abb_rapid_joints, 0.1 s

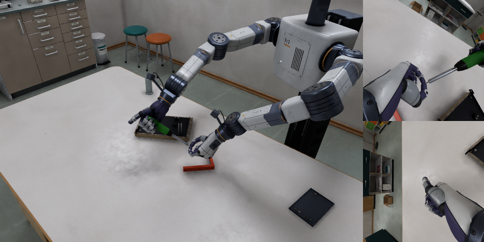R joints 88 -4 -108 32 79 -31 155, 849 62 218, 62 75 -24, 40 -56 -72, 0, tips 54 100 78, 23 34 62, 5 29 64, -11 31 69, -28 42 75. L joints 94 31 -129 95 20 -36 -169, 660 85 90, 42 -75 -52, -65 -64 40, 0, tips 19 -39 106, 20 -52 108, 6 -45 63, -10 -43 56, -22 -42 51. Torso joints 670. Base. Camera 1034 867 856, -32 -74 -59, -92 39 0
T_ROB_R: MoveAbsJ [87.5,-3.6,-108.0,32.4,79.1,-30.6,155.3], vmax, fine, tool0;
T_ROB_R: g_MoveTo 0.0;
T_ROB_R: Set_thumb [54.1,100.4,77.8];
T_ROB_R: Set_index [22.9,34.1,61.6];
T_ROB_R: Set_middle [5.2,28.7,63.7];
T_ROB_R: Set_ring [-11.0,31.3,69.4];
T_ROB_R: Set_little [-28.1,41.7,74.8];
T_ROB_L: MoveAbsJ [93.6,30.6,-129.4,95.4,20.2,-36.4,-168.5], vmax, fine, tool0;
T_ROB_L: g_MoveTo 0.0;
T_ROB_L: Set_thumb [18.7,-39.3,106.0];
T_ROB_L: Set_index [19.6,-52.1,107.5];
T_ROB_L: Set_middle [6.3,-44.7,62.9];
T_ROB_L: Set_ring [-10.0,-43.3,55.7];
T_ROB_L: Set_little [-21.6,-41.8,50.8];
Set_torso [670.5];
Set_base [0.0,0.0,0.0];

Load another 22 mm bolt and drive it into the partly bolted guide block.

T_ROB_R: MoveAbsJ [87.8,-3.5,-107.8,32.7,79.6,-31.2,154.7], vmax, fine, tool0;
T_ROB_R: Set_index [22.4,35.1,61.2];
T_ROB_R: Set_middle [5.2,32.3,59.1];
T_ROB_R: Set_ring [-10.8,33.1,66.4];
T_ROB_R: Set_little [-28.3,42.5,74.2];
T_ROB_L: MoveAbsJ [93.3,31.1,-129.3,96.1,19.4,-36.8,-168.2], vmax, fine, tool0;
T_ROB_L: Set_thumb [18.7,-43.3,104.7];
T_ROB_L: Set_index [20.4,-47.4,105.4];
T_ROB_L: Set_middle [6.3,-44.6,62.6];
T_ROB_L: Set_ring [-10.1,-43.6,55.5];
T_ROB_L: Set_little [-21.2,-41.8,50.7];
